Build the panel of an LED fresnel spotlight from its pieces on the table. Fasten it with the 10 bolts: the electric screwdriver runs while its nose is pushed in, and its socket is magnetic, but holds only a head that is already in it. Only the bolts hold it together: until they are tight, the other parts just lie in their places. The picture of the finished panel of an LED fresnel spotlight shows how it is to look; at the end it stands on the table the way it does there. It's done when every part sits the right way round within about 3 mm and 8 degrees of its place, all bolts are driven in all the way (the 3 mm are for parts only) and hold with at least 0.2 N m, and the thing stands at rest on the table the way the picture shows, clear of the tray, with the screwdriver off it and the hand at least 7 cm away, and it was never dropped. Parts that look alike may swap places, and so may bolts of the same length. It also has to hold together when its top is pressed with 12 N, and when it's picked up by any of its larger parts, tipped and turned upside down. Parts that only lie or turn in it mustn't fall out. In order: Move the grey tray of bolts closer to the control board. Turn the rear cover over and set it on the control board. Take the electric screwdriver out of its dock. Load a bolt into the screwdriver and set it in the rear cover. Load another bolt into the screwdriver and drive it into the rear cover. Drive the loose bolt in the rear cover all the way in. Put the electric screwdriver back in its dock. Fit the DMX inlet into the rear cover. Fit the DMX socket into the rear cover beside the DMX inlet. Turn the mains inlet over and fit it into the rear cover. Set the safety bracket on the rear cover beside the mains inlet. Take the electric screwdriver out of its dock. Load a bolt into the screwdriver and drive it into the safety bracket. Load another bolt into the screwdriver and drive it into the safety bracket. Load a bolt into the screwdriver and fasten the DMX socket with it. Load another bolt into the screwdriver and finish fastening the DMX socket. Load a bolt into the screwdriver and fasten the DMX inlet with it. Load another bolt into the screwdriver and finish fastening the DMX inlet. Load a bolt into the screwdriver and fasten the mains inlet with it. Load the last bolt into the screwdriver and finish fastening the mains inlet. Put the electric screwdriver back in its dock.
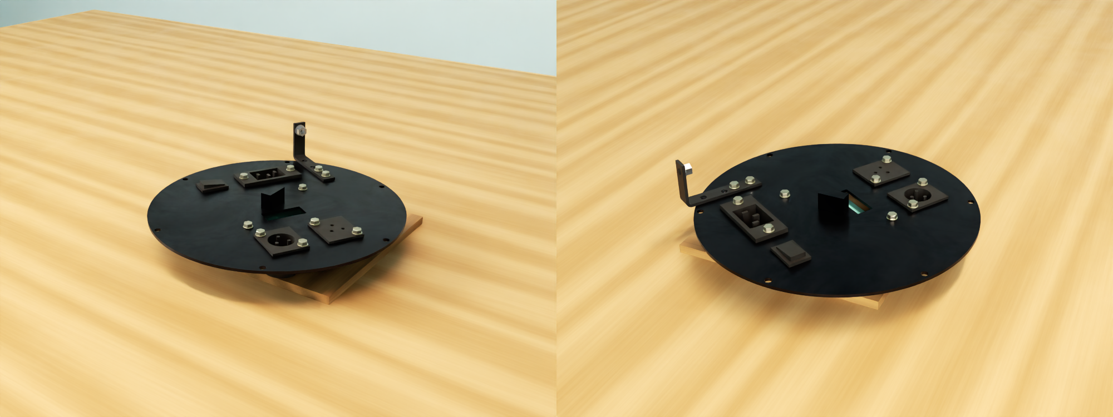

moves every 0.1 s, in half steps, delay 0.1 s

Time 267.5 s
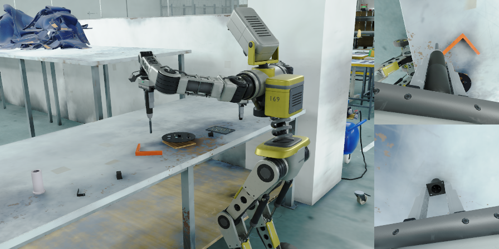C515 R585654847501600500489500599031e628571796 L456594673501600501447500585031e481554607

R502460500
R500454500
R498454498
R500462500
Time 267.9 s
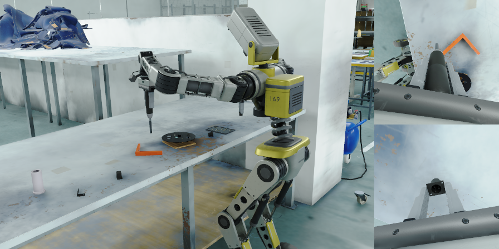C515 R585646847500600500489500599031e630568796 L456593673501600501447500585031e481554607

R502472502
R502484502
hold
hold
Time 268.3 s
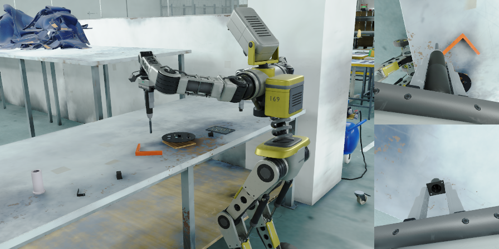C515 R585640847501600500489500599031e632566795 L456594673501600501447500585031e481554607

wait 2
B500500502
R486500498500498500500 L499498490500498500500 B500500514
R460500497500494500500 L500498470500494500500 B500500532
R430498492500488500500 L500500446502488500500 B500500548
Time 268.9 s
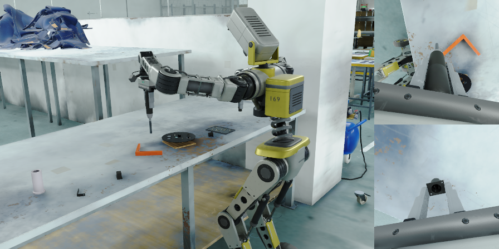C515 R581640847500600500487500599031e629566796 L456593670501600501446500584031e482555605

R423498487500486500500 L505500438502488500500 B500500555
R445500489 L507498457500490500500 B500500552
R486502496 L503496488498496500500 B500500540
R529502509500504500500 L497496524498504500500 B500500522
